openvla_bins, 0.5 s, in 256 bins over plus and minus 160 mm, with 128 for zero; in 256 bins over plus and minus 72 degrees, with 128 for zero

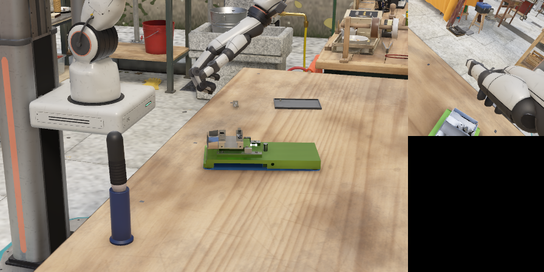R 68 -106 1699, 5 99 14, -100 6 -3, 0, tips 91 136 113, 33 114 149, 6 119 158, -19 111 150, -45 97 129. Base. Camera 1415, 0 -94 -34

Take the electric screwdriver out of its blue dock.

117 136 37 128 71 131 0 128 128 128 128 128 128 128 128 128 128 128 128 128 128 128 128 128 128
